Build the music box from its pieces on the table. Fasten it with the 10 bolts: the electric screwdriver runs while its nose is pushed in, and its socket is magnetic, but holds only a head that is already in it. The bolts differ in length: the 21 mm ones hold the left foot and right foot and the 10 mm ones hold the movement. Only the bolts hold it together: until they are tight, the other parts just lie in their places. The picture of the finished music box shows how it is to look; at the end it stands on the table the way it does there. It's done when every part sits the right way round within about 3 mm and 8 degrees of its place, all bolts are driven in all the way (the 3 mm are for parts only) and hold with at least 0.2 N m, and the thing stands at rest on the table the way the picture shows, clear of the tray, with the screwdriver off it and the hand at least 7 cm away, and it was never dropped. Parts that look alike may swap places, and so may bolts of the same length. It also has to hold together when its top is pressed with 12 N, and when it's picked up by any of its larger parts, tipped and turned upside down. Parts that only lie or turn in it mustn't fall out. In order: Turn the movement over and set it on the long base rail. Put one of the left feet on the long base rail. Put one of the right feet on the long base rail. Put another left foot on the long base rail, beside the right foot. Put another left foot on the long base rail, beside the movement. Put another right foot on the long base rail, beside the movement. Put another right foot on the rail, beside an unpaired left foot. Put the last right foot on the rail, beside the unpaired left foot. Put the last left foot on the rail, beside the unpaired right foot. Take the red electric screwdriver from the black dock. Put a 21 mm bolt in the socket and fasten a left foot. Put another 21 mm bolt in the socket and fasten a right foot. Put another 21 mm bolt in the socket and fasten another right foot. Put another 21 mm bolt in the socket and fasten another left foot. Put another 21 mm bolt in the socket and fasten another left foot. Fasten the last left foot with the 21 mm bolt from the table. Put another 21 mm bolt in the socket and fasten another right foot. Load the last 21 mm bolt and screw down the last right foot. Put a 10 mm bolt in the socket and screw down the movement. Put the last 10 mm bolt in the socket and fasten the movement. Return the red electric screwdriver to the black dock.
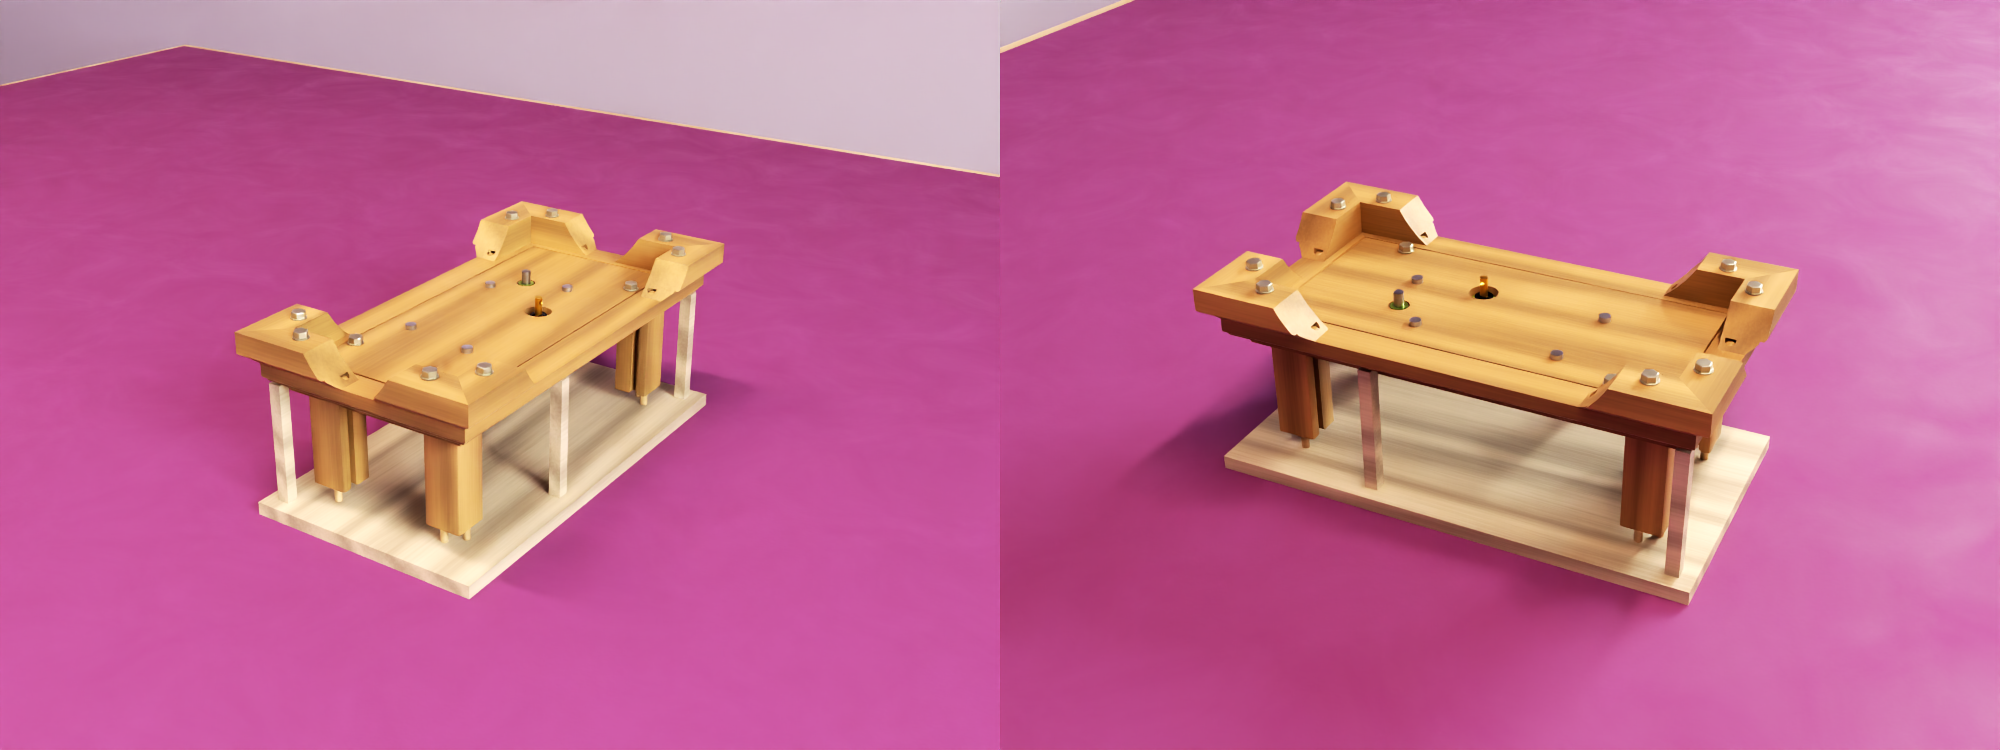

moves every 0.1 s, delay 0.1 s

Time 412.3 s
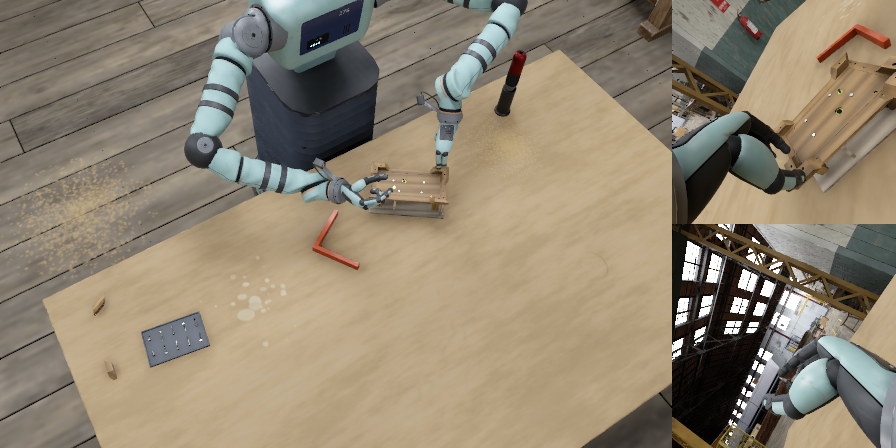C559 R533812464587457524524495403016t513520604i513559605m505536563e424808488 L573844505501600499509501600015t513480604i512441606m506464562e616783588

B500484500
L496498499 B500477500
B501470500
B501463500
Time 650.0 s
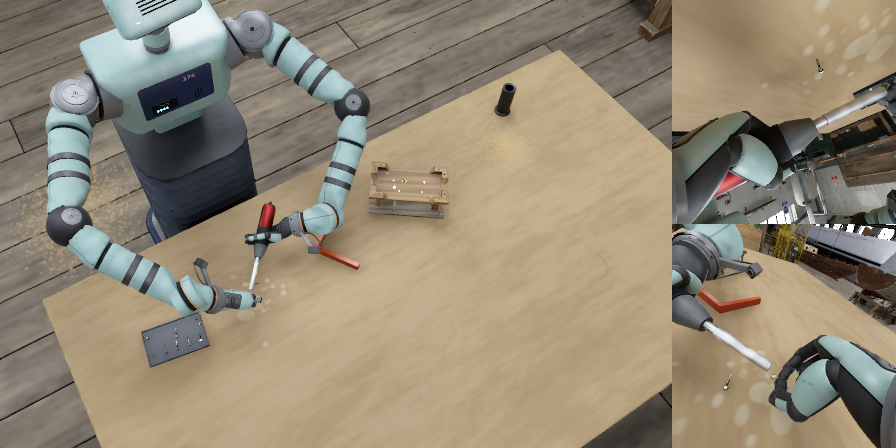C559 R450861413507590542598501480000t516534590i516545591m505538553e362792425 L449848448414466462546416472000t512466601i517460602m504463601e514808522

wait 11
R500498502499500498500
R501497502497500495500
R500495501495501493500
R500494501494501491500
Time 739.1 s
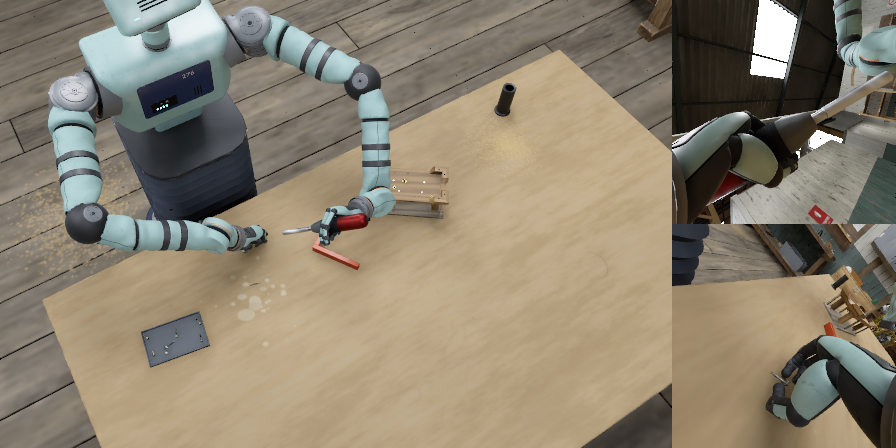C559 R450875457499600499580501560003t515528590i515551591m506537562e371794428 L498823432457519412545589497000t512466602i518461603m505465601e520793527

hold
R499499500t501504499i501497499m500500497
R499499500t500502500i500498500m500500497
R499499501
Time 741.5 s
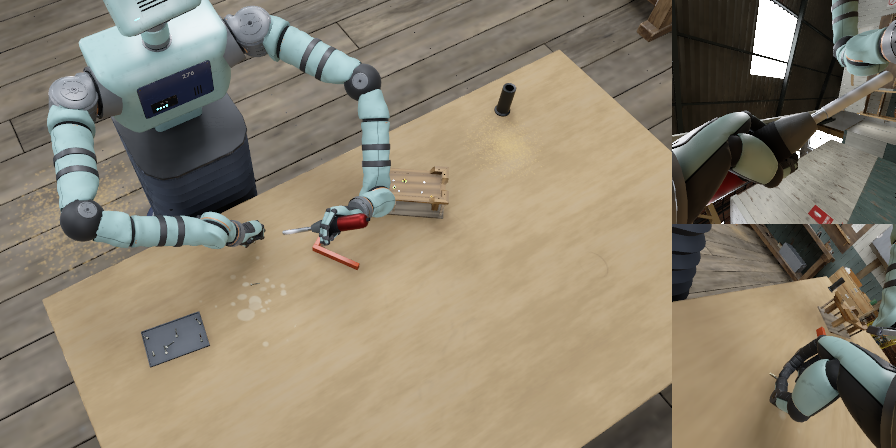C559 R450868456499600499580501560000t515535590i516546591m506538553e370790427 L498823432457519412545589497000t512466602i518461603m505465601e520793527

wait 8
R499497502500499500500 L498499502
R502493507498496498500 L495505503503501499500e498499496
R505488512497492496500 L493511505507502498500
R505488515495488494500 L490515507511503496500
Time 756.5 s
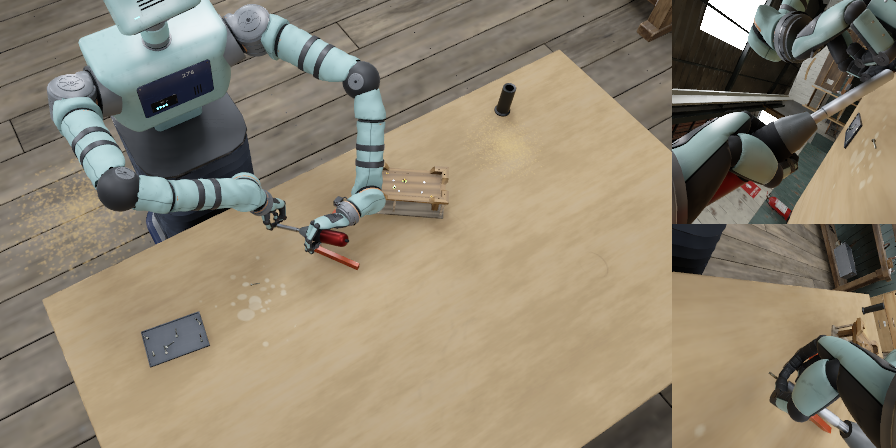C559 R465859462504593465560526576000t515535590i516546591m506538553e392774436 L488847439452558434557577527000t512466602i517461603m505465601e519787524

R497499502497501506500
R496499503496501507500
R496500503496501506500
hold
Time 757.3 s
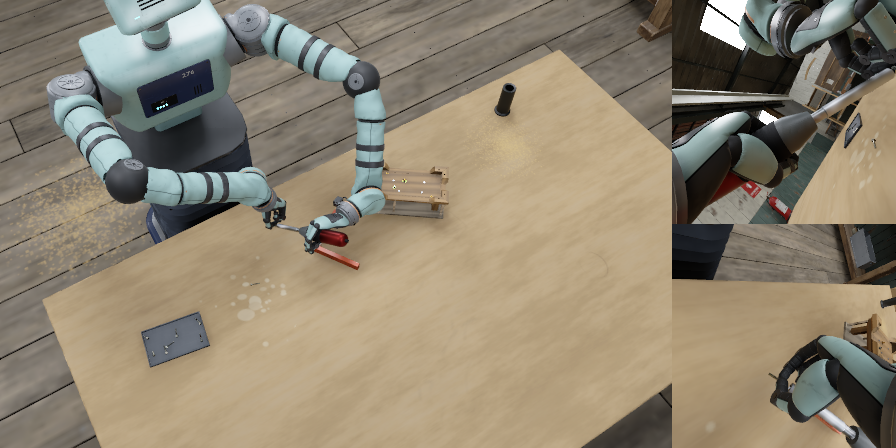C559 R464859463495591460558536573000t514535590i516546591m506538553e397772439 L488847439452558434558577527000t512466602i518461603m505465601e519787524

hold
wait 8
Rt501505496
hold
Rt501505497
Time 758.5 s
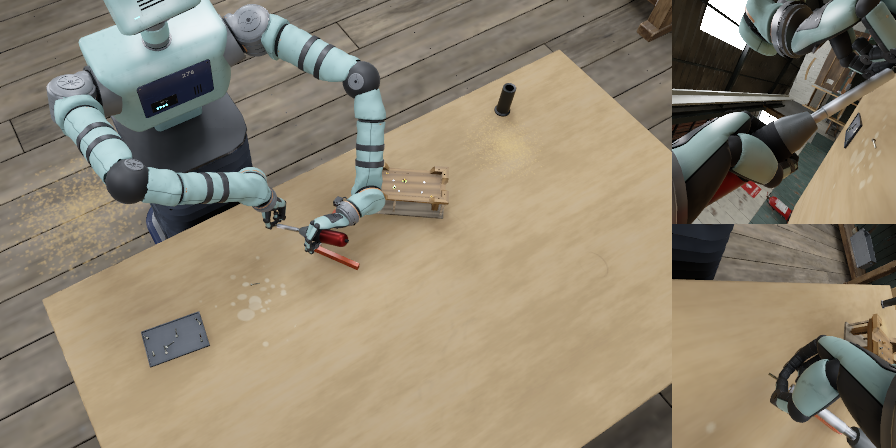C559 R464860463494591460558536573000t514535590i516546591m506538553e397772439 L488847439452558434558577527000t512466602i518461603m505465601e519787524

hold
Li498518489
hold
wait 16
Rt502506497
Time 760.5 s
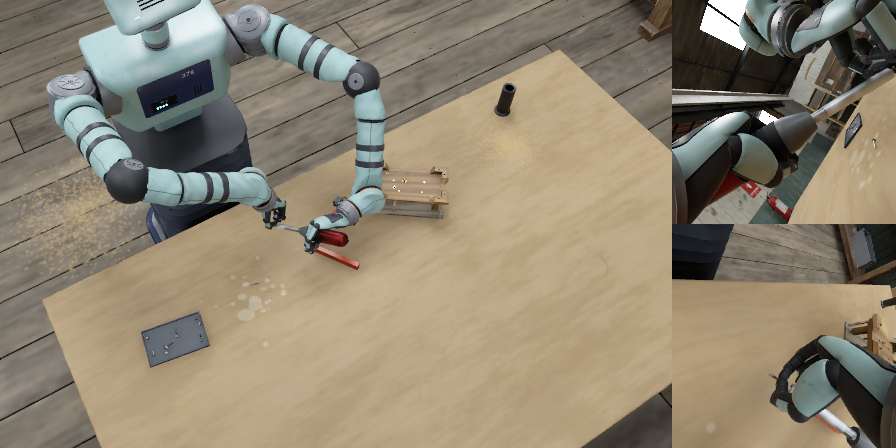C559 R464860463494591460558536573000t514535590i516546591m506538553e397772439 L488847439452558434558577527000t512466602i517461603m505465601e519787524

hold
hold
hold
hold
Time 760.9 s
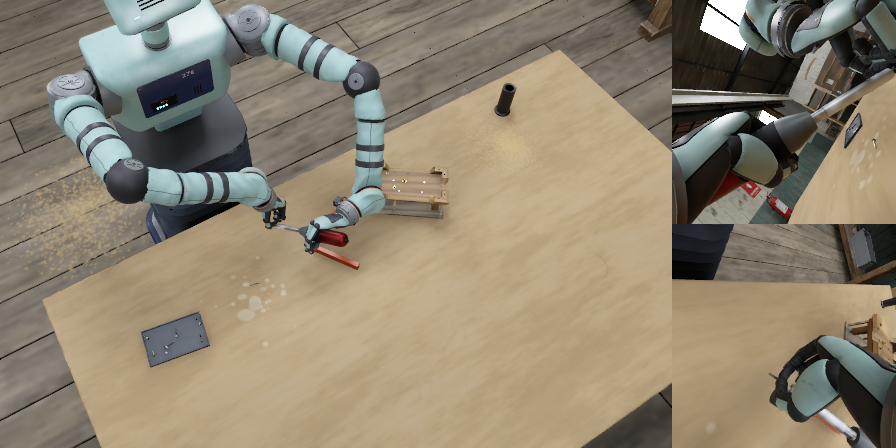C559 R464860463494591460558536573000t515535590i516546591m506538553e397772439 L488847439452558434558577527000t512466602i517461603m505465601e519787524

R499498500503500498500
R499498500507500496500
R499498500508500494500
R500498500508500495500
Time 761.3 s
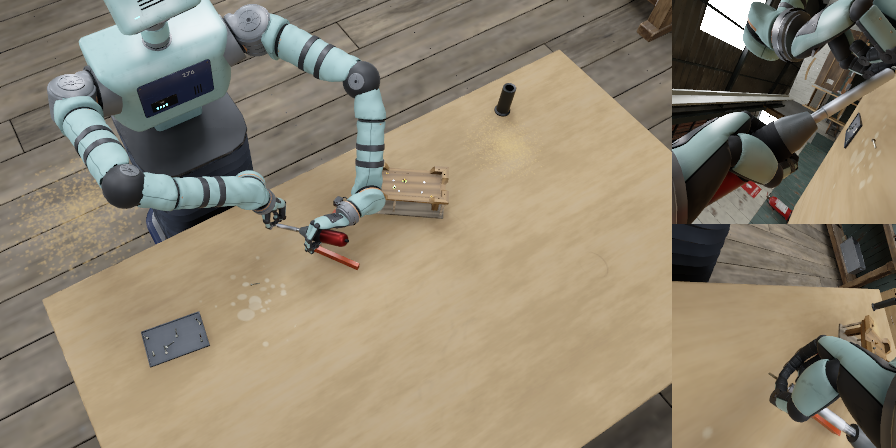C559 R464860463498594466559529575000t515535590i516546591m506538553e394774437 L488847439452558434557577527000t512466602i517461603m505465601e519787524

R501497500505500497500
hold
R500498500
R500498500
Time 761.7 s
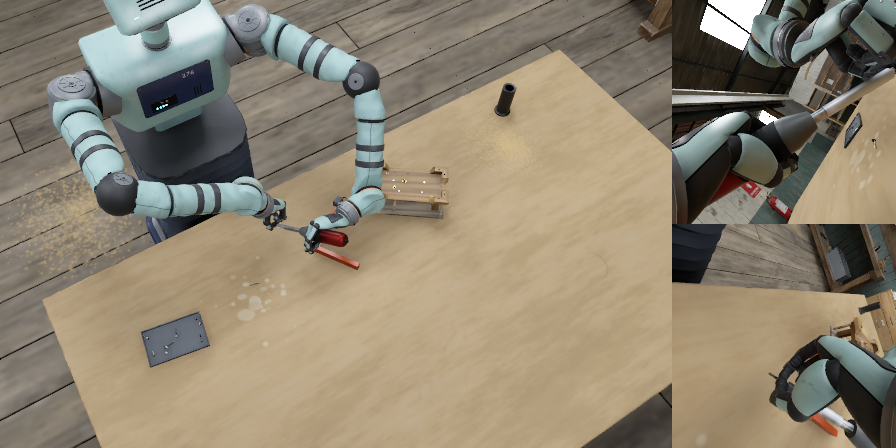C559 R465859463502596471560522577000t515535590i516546591m506538553e391777435 L488847439452558434558577527000t512466602i517461603m505465601e519787524

R500498500
hold
hold
hold
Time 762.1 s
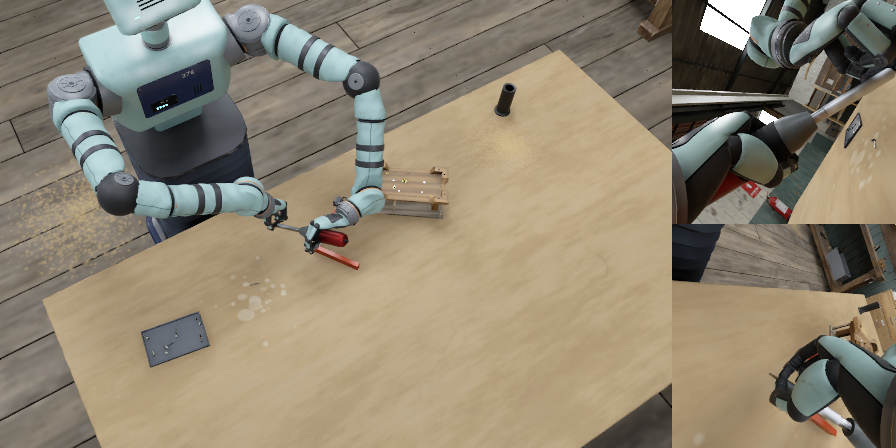C559 R466859463502596471560522577000t515535590i516546591m506538553e391778435 L488847439452558434558577527000t512466602i517461603m505465601e519787524

hold
hold
hold
hold
hold
hold
hold
hold
hold
hold
Rt501505497
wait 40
Rt500505497
hold
hold
hold
hold
hold
hold
hold
hold
hold
hold
hold
hold
hold
hold
hold
hold
hold
hold
hold
hold
hold
hold
hold
hold
hold
hold
R498499500
Rt500502499i500498499
Rt500499500i500501500
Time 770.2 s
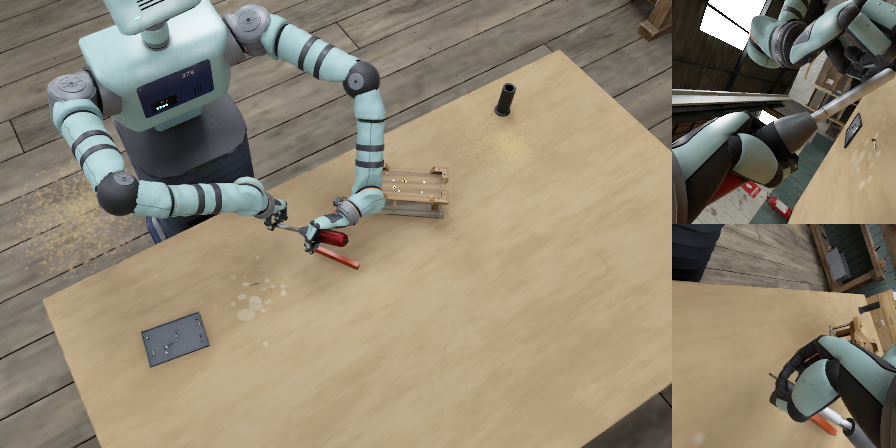C559 R466859462502596471560522577000t515535590i516546591m506538553e391778435 L488847439452558434558577527000t512466602i517461603m505465601e519787524

hold
Rt500498500i500502500
Rt500497500i500503500
Rt500494500i499505500
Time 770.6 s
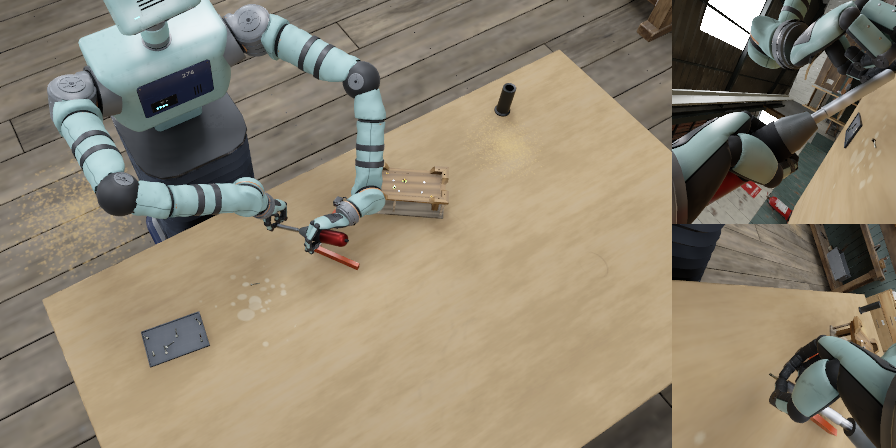C559 R466859462502596471560522577000t515534590i516547591m506538553e391778435 L488847439452558434558577527000t512466602i517461603m505465601e519787524

Rt500494500m500499504
Rm500498506
Rm500499506
Ri500501500m499500505 L499497500
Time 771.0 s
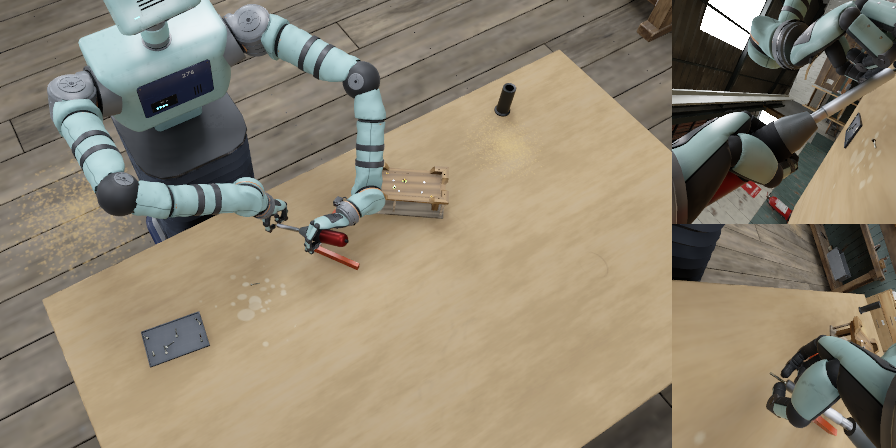C559 R466859462502596471560522577004t515528590i515551591m506537557e391778435 L488847439452558434558577527000t512466602i517461603m505465601e519787524

R498492503 L504493497
R497484505 L511489494
R493479501501502499500m500500501 L518484493498501497500
R488479495503505499500m500500501 L522480494494503494500
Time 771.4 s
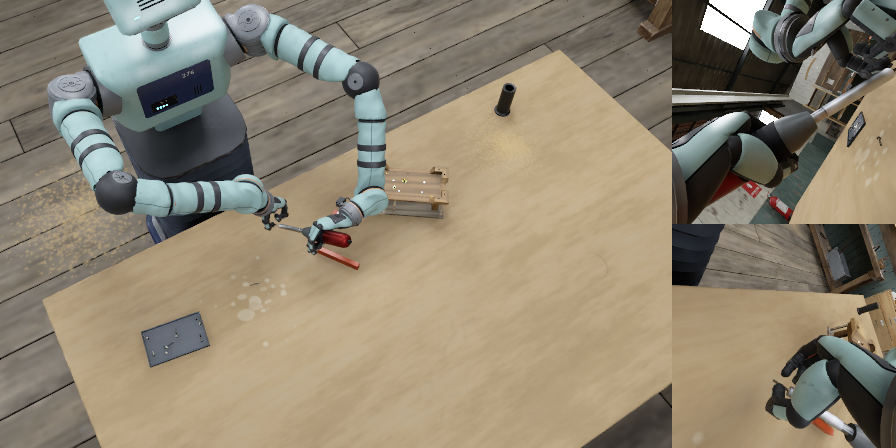C559 R465856463502596471560522577005t515527590i515553591m505537561e391775435 L491845437452558434558577527000t512466602i517461603m505465601e518787523

R480490482504507499500 L523475501491505490500
R473504469504508499500 L524471509489507488500
R471511466504508500500 L523469517488507488500e505485508
R473512467503507500500 L522469523488507488500
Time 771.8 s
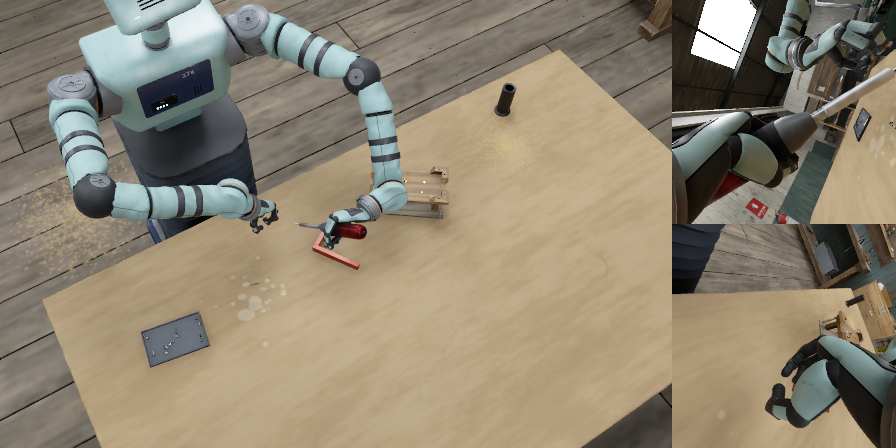C559 R457853456501597476568517571005t515527590i515553591m505536562e380774430 L502835437454555430569572512000t512466602i517461603m505465601e519783524

R478509474502505500500 L520469526488507487500
R485506482501503500500 L519469528488508487500
R492502490 L518471530489508487500
R496500497 L516473531489508488500
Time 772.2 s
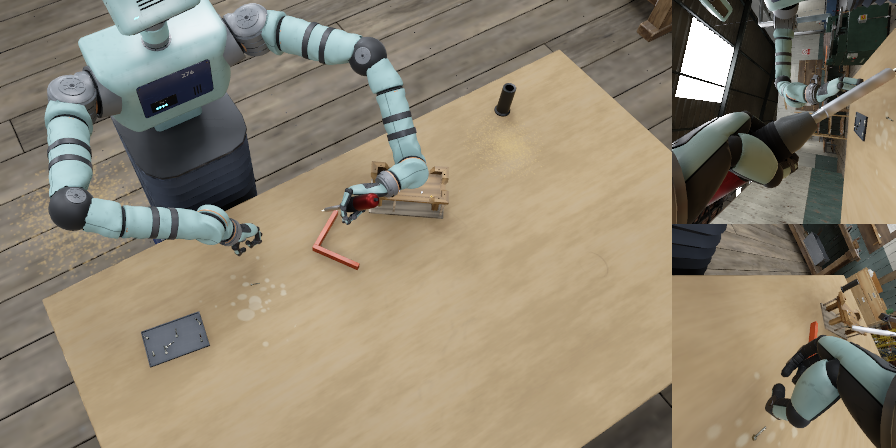C559 R448857444499598480573514566005t515527590i515553591m505536562e368778426 L511822447457550425581558492000t512466602i517461603m505465601e523775533

L514474531488508488500
L513475530488508487500
L513479530488508487500
L512482530488508488500e501492515
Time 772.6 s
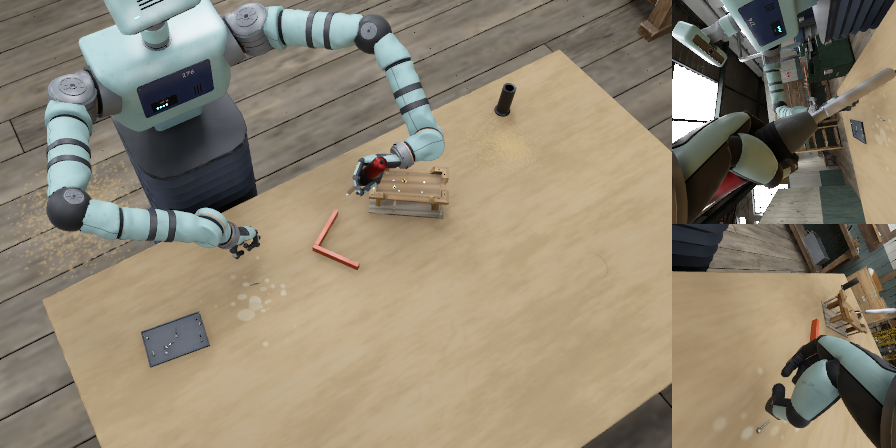C559 R447858443499598479573515566005t515527590i515553591m505536562e367778426 L519811461457544421588538474000t512466602i517461603m505465601e525768545

L510489528489508488500
L508495525489508487500
L506506518490507489500
L504511510492506491500
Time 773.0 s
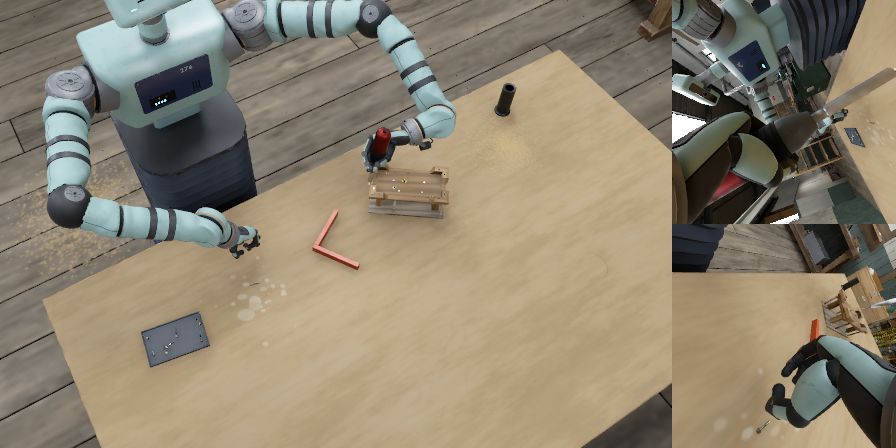C559 R447858443499598480573515566005t515527590i515553591m505536562e368777427 L524807473456537418590515458000t512466602i517461603m505465601e526765553

L501514505495503494500t501478489i498519488
L498513502
L497507502
hold
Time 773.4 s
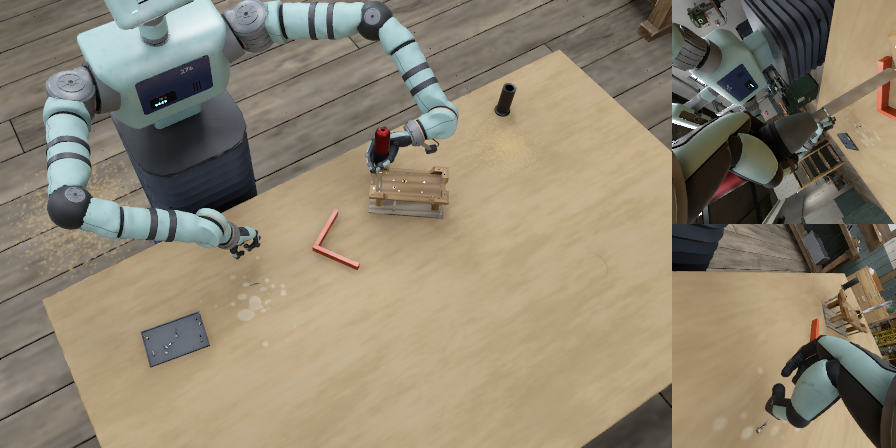C559 R448858443499598480573515566005t515527590i515553591m505536562e368777427 L526813475454533417588504453000t512466602i517461603m505465601e527768553

L498498501
hold
hold
hold
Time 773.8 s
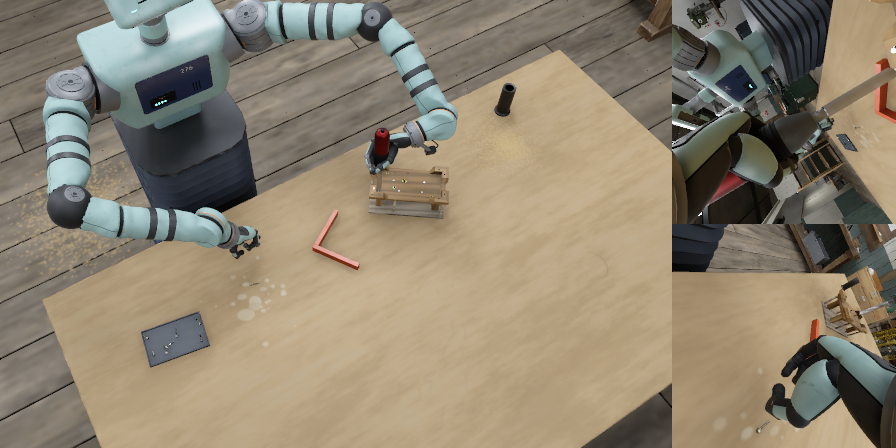C559 R447858443499598479573515566005t515527590i515553591m505536562e368777427 L526814476454533417588504453000t512466602i517461603m505465601e527768553

hold
hold
hold
hold
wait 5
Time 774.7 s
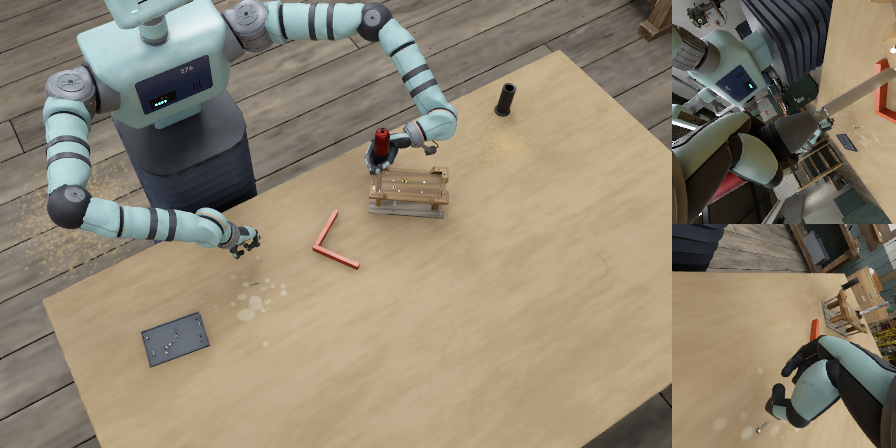C559 R448858443499598479573515566005t515527590i515553591m505536562e368777427 L526814476454533417588504453000t512466602i517461603m505465601e527768553

hold
hold
hold
hold
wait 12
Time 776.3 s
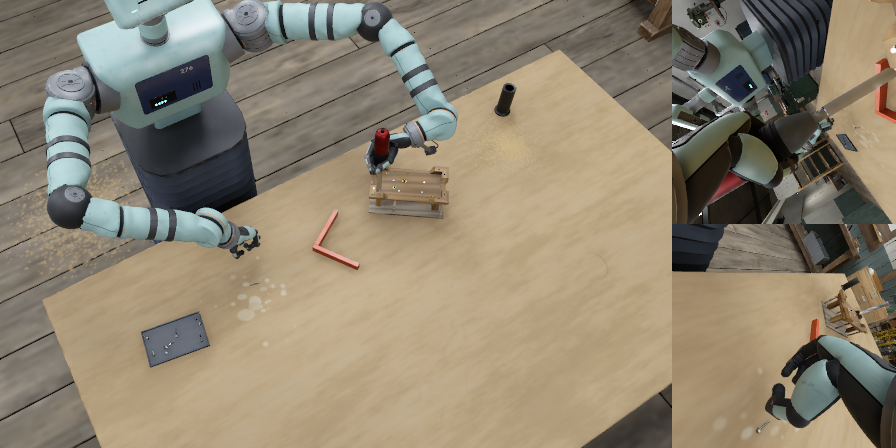C559 R448858443499598479573515566005t515527590i515553591m505536562e368777427 L526814476454533417588504453000t512466602i517461603m505465601e527768553

hold
hold
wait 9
L499498500
hold
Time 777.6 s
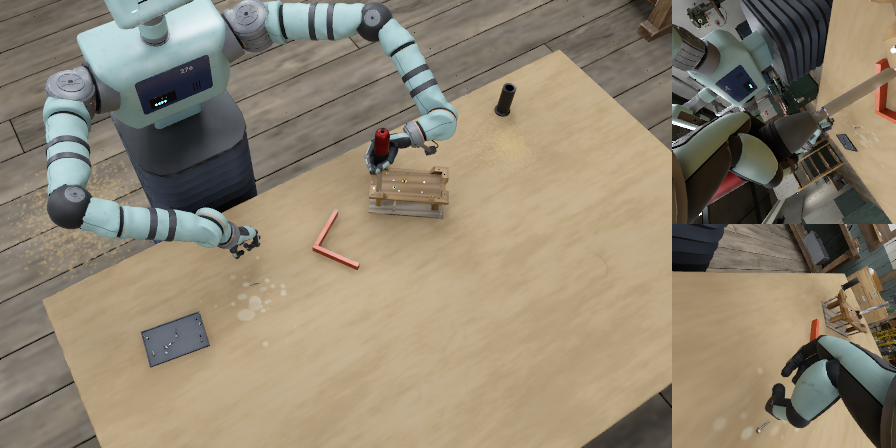C559 R448858443499598479573515566005t515527590i515553591m505536562e368777427 L526814476454533417588504453000t512466602i517461603m505465601e527768553

L499498500
hold
hold
hold
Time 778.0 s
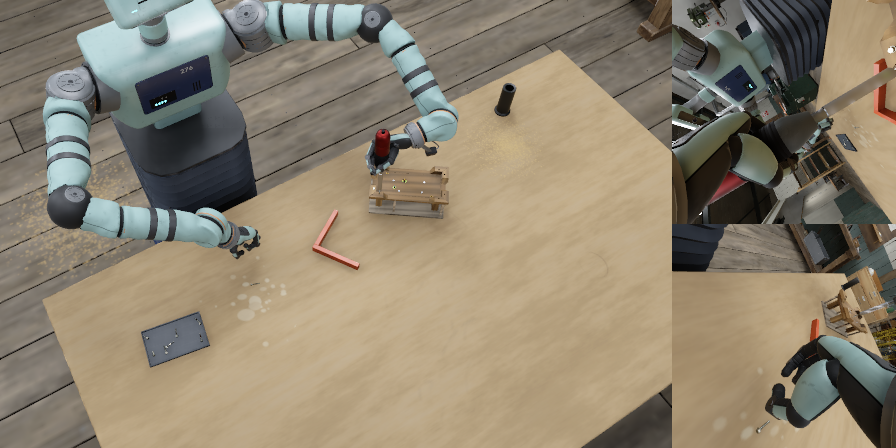C559 R448858443499598479573515566005t515527590i515553591m505536562e368777427 L526815475454533417588504453000t512466602i517461603m505465601e527769552

hold
hold
hold
hold
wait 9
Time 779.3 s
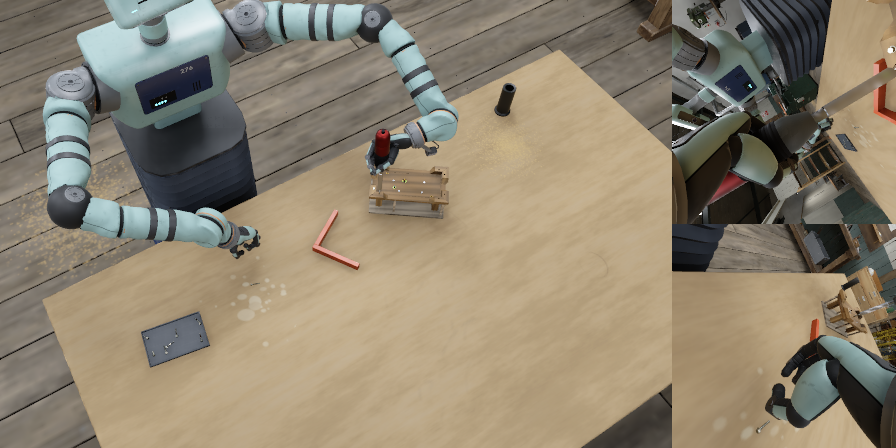C559 R448858443499598479573515566005t515527590i515553591m505536562e368777427 L526815475454533417588504453000t512466602i517461603m505465601e527769552

hold
hold
hold
hold
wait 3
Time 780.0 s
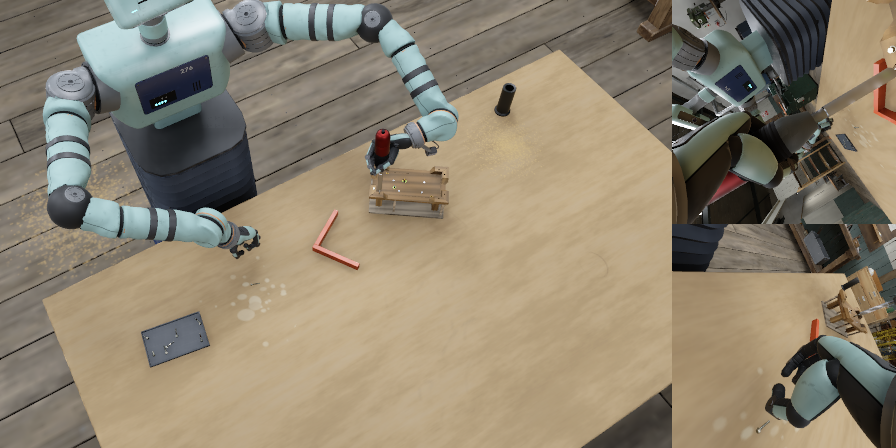C559 R448858443499598479573515566005t515527590i515553591m505536562e368777427 L526815475454533417588504453000t512466602i517461603m505465601e527769552

hold
hold
hold
hold
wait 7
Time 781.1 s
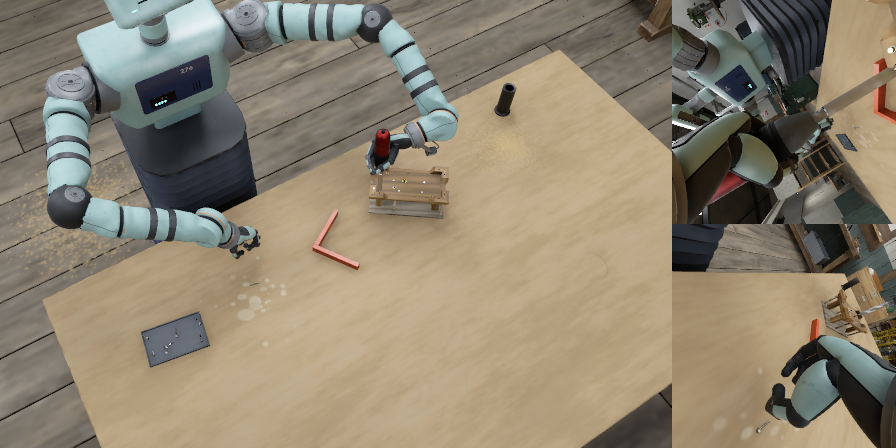C559 R448858443499598479573515566005t515527590i515553591m505536562e368777427 L526815475454533417588504453000t512466602i517461603m505465601e527769552

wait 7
Lt501478490
L498497500
hold
hold
L498498501
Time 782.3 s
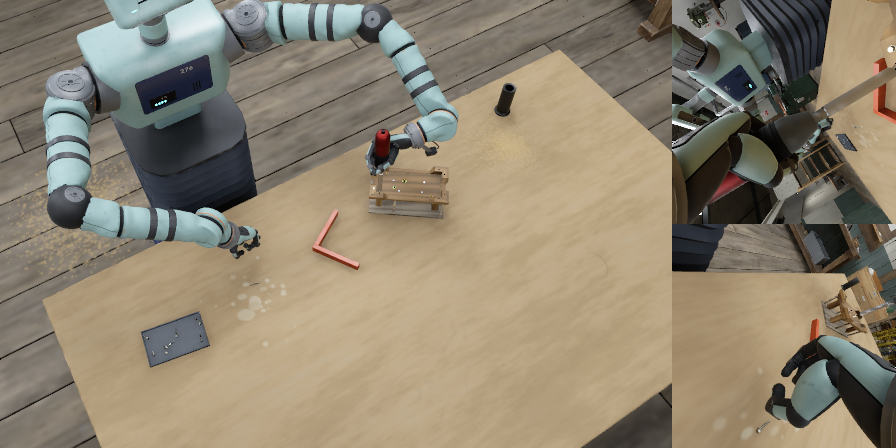C559 R448858443499598479573515566005t515527590i515553591m505536562e368777427 L526815475454533417588504453000t512466602i517461603m505465601e527769552

L498499501t501477489
L498499501
L498499500
L498499500
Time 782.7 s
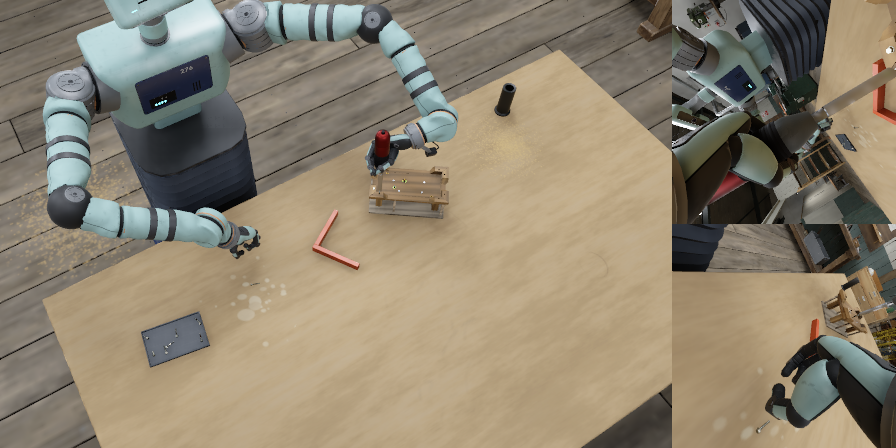C559 R448858443499598479573515566005t515527590i515553591m505536562e368777427 L526815475454533417588504453000t512466602i517461603m505465601e527769552

L499499501
L499499501
L498497501
L498497500
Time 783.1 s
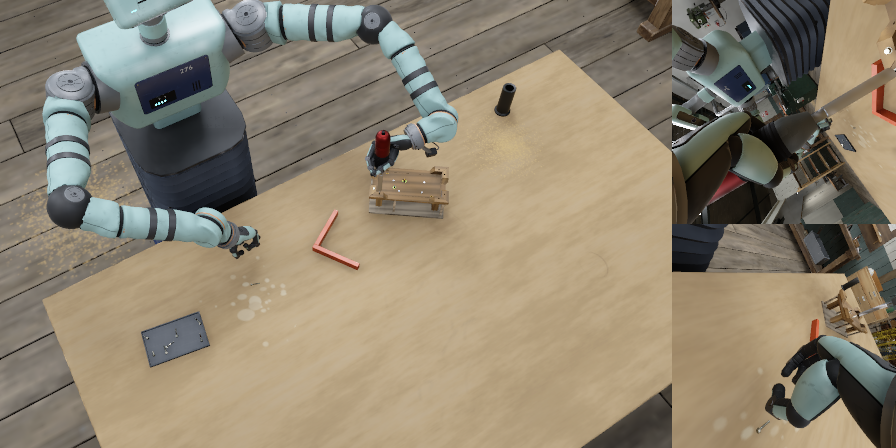C559 R447858443499598479573515566005t515527590i515553591m505536562e368777427 L526816475454534418588504453000t512466602i517461603m505465601e527769552

hold
hold
hold
hold
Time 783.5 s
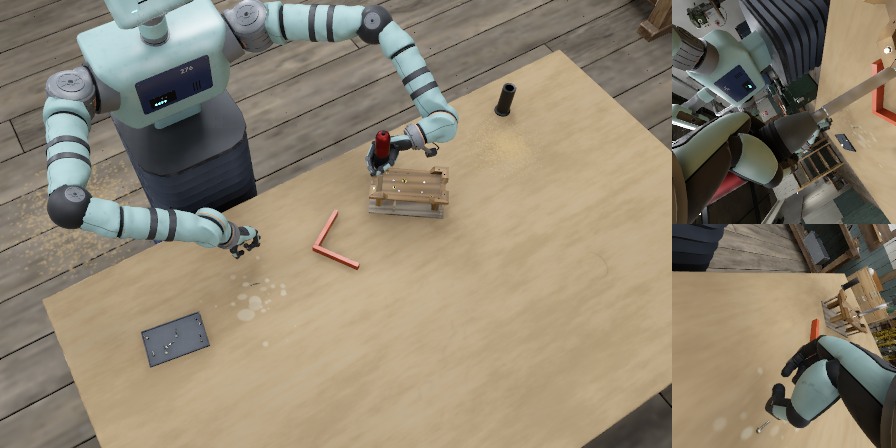C559 R448858443499598479573515566005t515527590i515553591m505536562e368777427 L526815475454533418588504453000t512466602i517461603m505465601e527769552

hold
L498496501
L498493501
hold
hold
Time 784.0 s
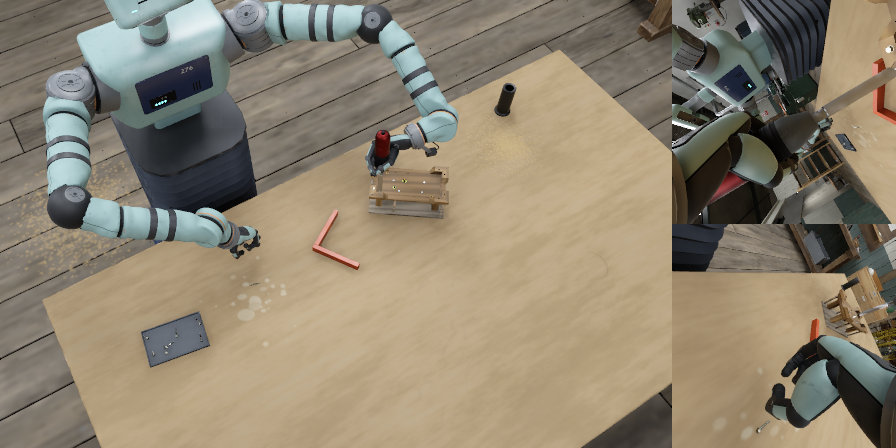C559 R448858443499598479573515566005t515527590i515553591m505536562e368777427 L526815475454533417588504453000t512466602i517461603m505465601e527769552

hold
hold
hold
hold
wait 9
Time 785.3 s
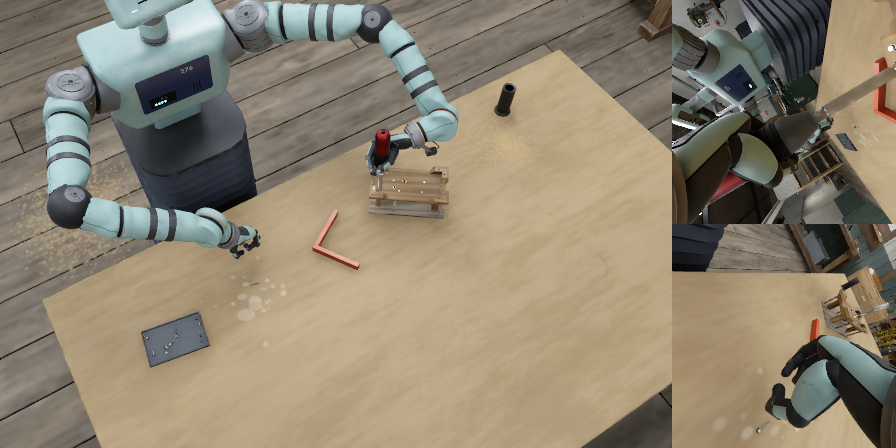C559 R448858443499598479573515566005t515527590i515553591m505536562e368777427 L526814475454533417588504453000t512466602i517461603m505465601e527769552

hold
hold
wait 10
Li498518489
hold
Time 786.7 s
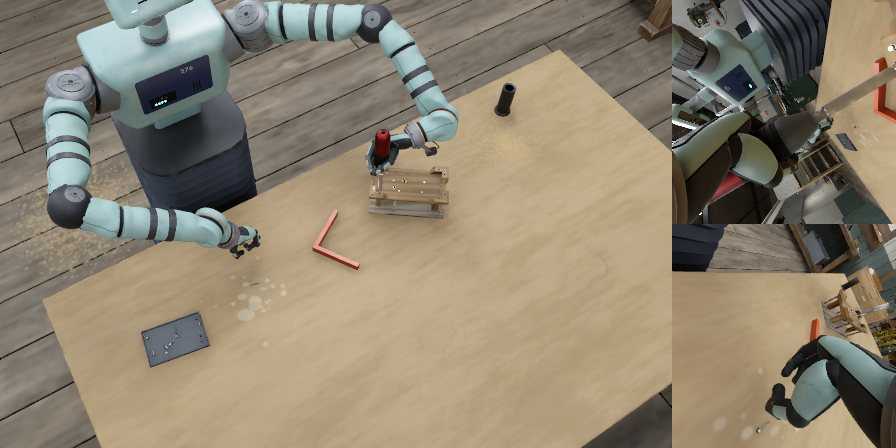C559 R448858443499598479573515566005t515527590i515553591m505536562e368777427 L526814475454533417588504453000t512466602i517461603m505465601e527769552

hold
hold
hold
hold
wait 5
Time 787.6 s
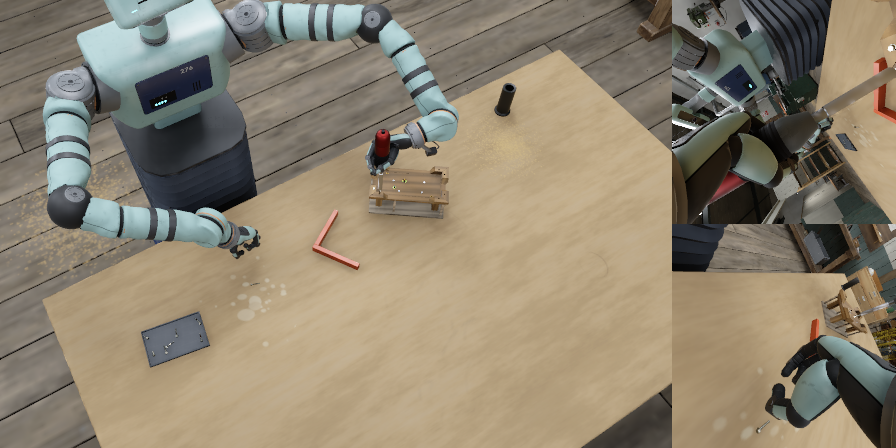C559 R448858443499598479573515566005t515527590i515553591m505536562e368777427 L526814475454533417588504453000t512466602i517461603m505465601e527769552

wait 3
L498497501
L497497502
L497498502
L497498501
L497499500
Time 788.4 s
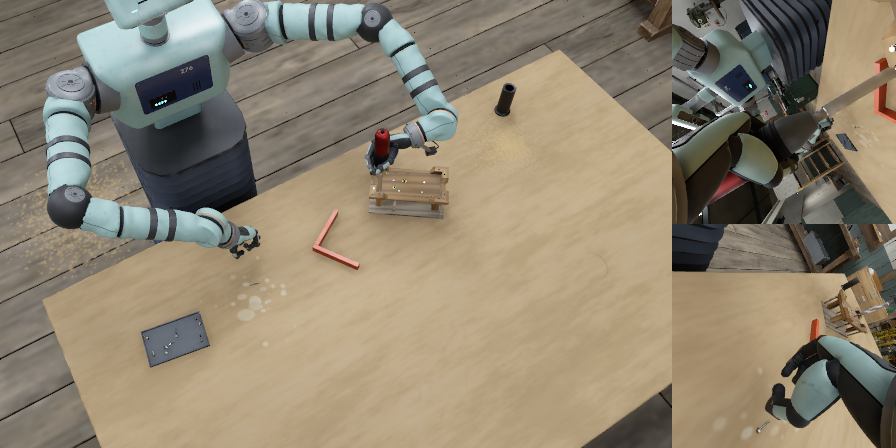C559 R448858443499598479573515566005t515527590i515553591m505536562e368777427 L526814475454533417588504453000t512466602i517461603m505465601e527769553

hold
L498499501
L498499501
L498499501
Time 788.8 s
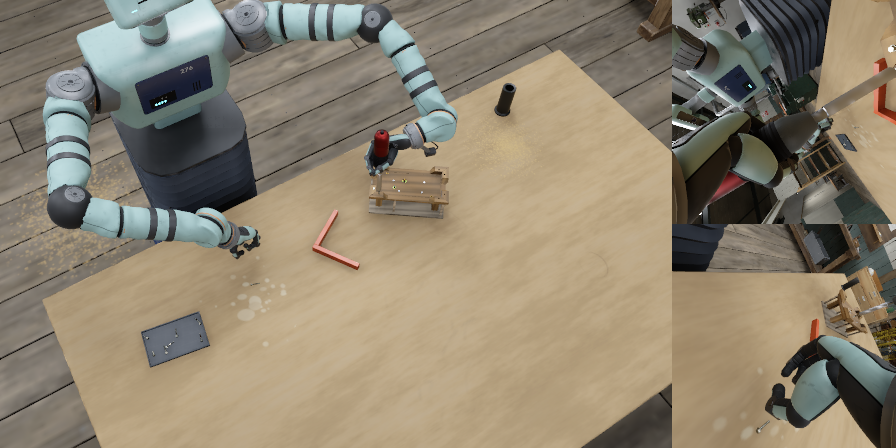C559 R448858443499598479573515566005t515527590i515553591m505536562e368777427 L526815475454533417588504453000t512466602i517461603m505465601e527769553

L498500501
L498500501
L498499501
L498500501
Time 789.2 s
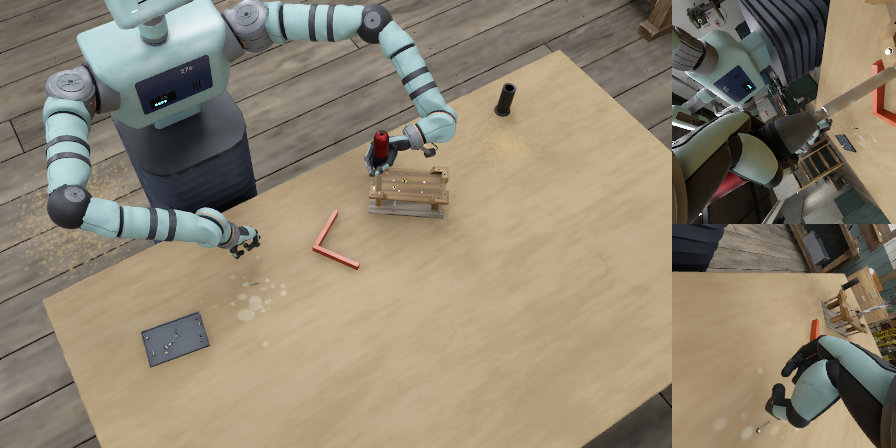C559 R448858443499598479573515566005t515527590i515553591m505536562e368777427 L526816475454533417588504453000t512466602i517461603m505465601e527769552

L498501501
L498501500
L498501500
L498500501
